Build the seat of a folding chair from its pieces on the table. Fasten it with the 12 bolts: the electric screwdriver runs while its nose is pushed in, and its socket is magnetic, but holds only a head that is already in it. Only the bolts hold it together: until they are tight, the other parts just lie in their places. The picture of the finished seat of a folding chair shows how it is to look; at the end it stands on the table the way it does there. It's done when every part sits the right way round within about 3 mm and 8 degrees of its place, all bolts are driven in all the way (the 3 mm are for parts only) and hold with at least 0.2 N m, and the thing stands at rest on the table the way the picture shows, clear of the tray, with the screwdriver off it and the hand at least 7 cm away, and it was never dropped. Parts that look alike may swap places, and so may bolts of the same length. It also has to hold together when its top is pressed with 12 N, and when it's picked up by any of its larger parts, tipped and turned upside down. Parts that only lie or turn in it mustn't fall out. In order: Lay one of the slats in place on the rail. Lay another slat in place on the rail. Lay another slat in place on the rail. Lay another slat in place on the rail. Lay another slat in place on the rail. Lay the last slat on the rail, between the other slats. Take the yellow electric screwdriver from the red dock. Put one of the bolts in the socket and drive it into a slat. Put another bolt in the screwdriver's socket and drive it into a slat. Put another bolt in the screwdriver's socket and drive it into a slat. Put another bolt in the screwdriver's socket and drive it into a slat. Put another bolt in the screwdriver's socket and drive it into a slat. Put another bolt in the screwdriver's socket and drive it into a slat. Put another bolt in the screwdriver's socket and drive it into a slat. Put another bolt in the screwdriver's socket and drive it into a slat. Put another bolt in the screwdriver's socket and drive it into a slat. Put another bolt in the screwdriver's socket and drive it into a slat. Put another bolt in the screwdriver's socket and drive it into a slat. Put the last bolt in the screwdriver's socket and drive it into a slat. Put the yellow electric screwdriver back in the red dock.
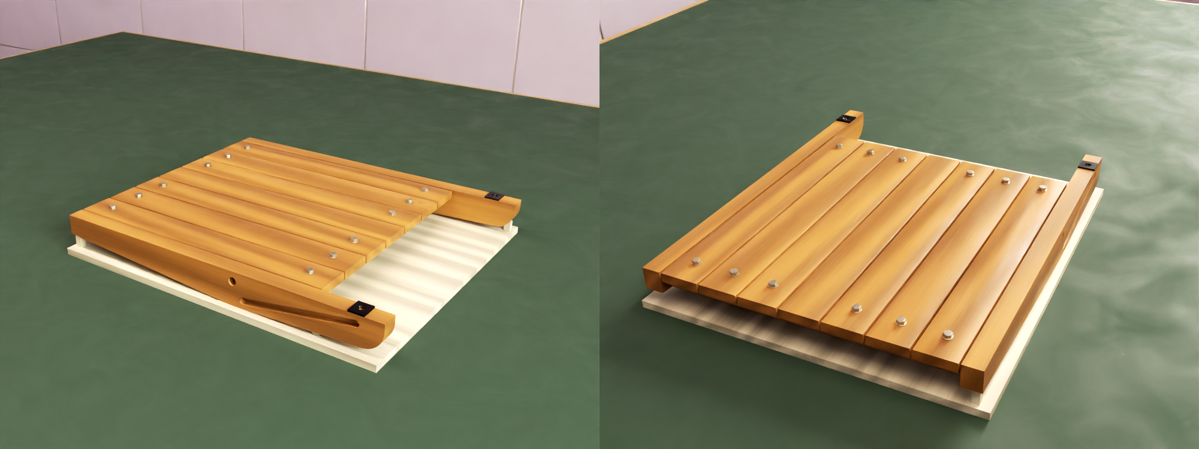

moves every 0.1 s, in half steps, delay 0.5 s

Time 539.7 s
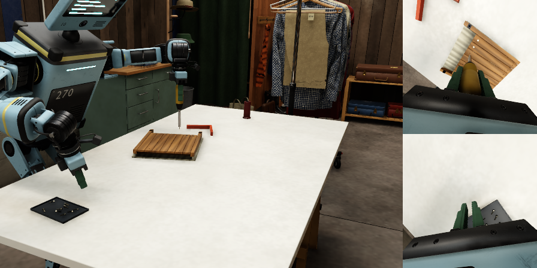C517 R410626522511597523552514415011e331561534 L479588682500600499523499403034e461544757

R495504484493502502500
hold
R500500500
hold
hold
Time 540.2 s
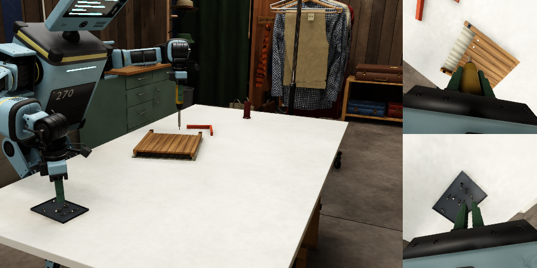C517 R402627503501600501540501408010e332559534 L478588682500600499523499403034e461544757

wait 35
R500510500 L502506501
R499526502 L504516501
R499538502 L504522501
R500542503 L500522500
R500536503 L497516500
R500526500 L500510500
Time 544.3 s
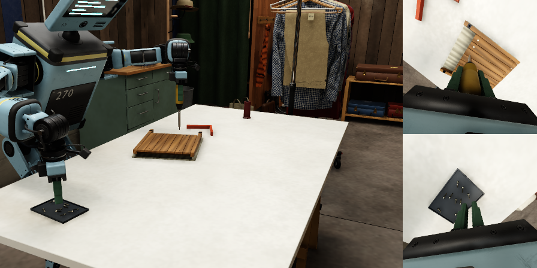C517 R402629503500600500540500408010e333560534 L479589683500600499523499403034e461545757

R500516497 L500508500
R500510500 L500508500
L500508500
L502506501
L502508501
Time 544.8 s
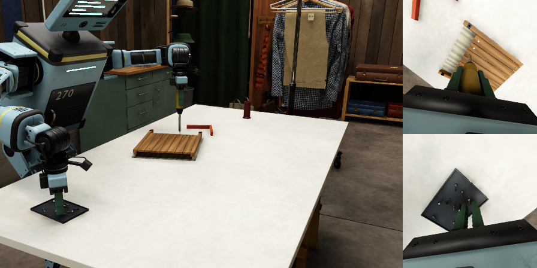C517 R402638503500600500540500408010e334563535 L479594683500600499523499403034e461547757

L502510501e499498502
L502510501
hold
R500502500
L499508502
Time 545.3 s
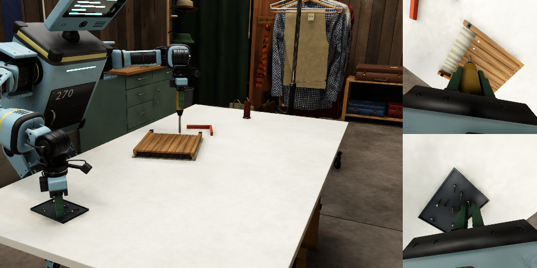C517 R402639503500600500540500408010e334564535 L479595683500600499523499403034e461548757

L499500502
L497496500
L498496499
L500496497
hold
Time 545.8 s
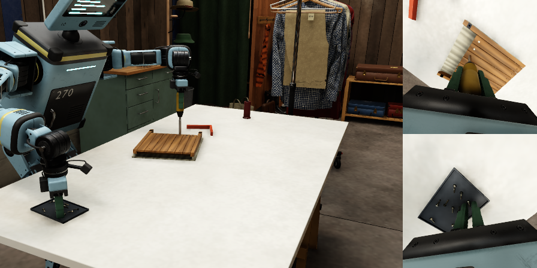C517 R402639503500600500540500408010e334564535 L479597683500600499523499403034e461548758

L502498501
hold
hold
hold
hold
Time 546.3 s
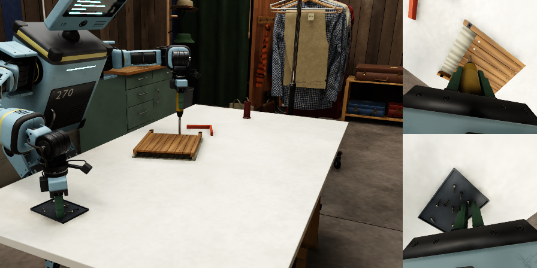C517 R402639503500600500540500408010e334564535 L479597683500600500523500403034e461548757

hold
hold
hold
hold
hold
hold
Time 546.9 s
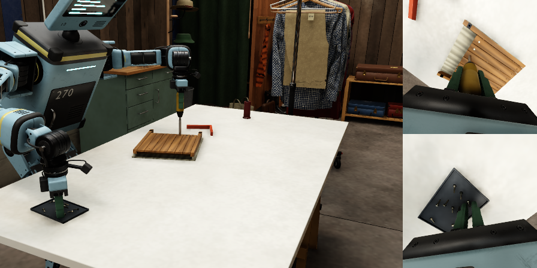C517 R402639503500600500540500408010e334564535 L479597683500600499523499403034e461548758

hold
hold
R500502500 L500500500
R500502500499500502490 L498506499
R500502500 L498508499
R500502500500500500500 L500510500
L500512500
L500512500
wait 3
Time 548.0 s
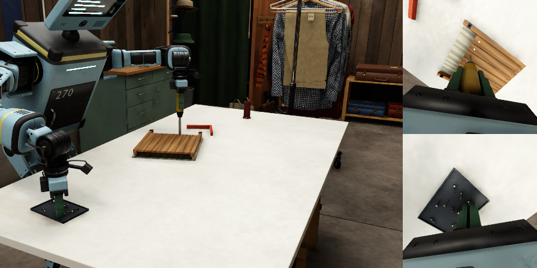C517 R402639503500600500540500408002e335564535 L479597683500600500523500403034e461548758

L498510499
R500490500
R500472500
R506454515504498498500
R514450538512494494500 L497508500
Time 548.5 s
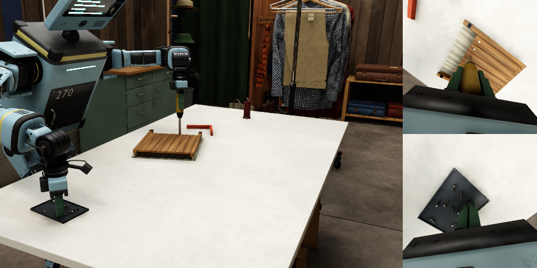C517 R402639503500600500540500408002e335564535 L479598683500600500523499403034e461548758

R525460561520490490500
R536476579525486486500e497494498
R539488589528484486500
R538488593528484483500 L500510500
R537488595529484482500
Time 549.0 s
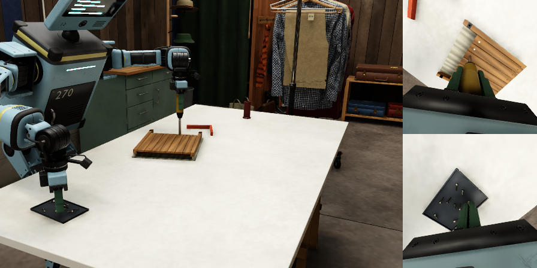C517 R403632505501600502541501409002e332561535 L479598683500600500523500403034e461548758

R535488593529484482500 L498510499
R537488590527484480500 L498510499500500500500
R536490589527484480500e503510502
R536490589527486478500
R539490591527486478500
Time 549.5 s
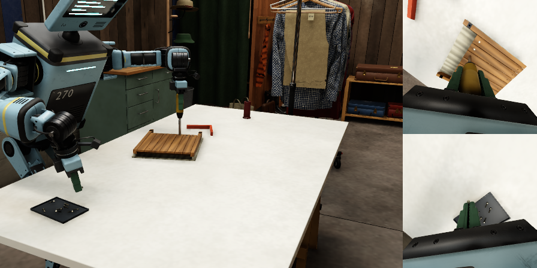C517 R412626528512596526554515417002e331562534 L479598683500600500523500403034e461549758

R539490591527486478500 L498510499
R539486589525488476500
R538482586525490476500
R539480589525490474500e517524510 L499510502
R539482589525490474500
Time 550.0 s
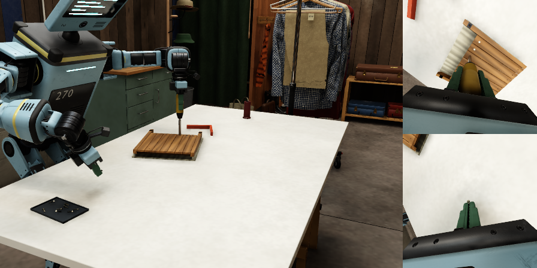C517 R422623556525581554570523433002e333566535 L479599683501600500523500403034e461549758

R539484589525490474500
R537488587525490474500
R535486586523492472500
R534488585523494472500
R534490585523496472500e526550529
